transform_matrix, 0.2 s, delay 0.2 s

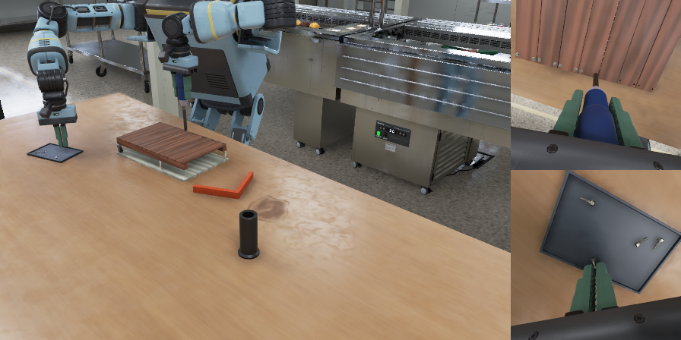R 573 -234 24, 0 0 -100, 63 -78 0, 4. L 395 128 186, 0 1 -100, -22 -98 -1, 34. Base. Camera 1590 935 619, -81 -38 -44, -42 91 0
right matrix: 0.776 0.631 0.000 0.573 0.631 -0.776 -0.001 -0.234 0.000 0.001 -1.000 0.024; gripper: 0.004
left matrix: 0.977 -0.215 0.004 0.395 -0.215 -0.977 0.010 0.128 0.002 -0.010 -1.000 0.186; gripper: 0.034
base: 0.000 0.000 0.000

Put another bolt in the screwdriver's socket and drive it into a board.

right matrix: 0.776 0.631 0.000 0.574 0.631 -0.776 -0.001 -0.234 0.000 0.001 -1.000 0.024; gripper: 0.007
left matrix: 0.977 -0.215 0.003 0.395 -0.215 -0.976 0.011 0.128 0.001 -0.011 -1.000 0.180; gripper: 0.020
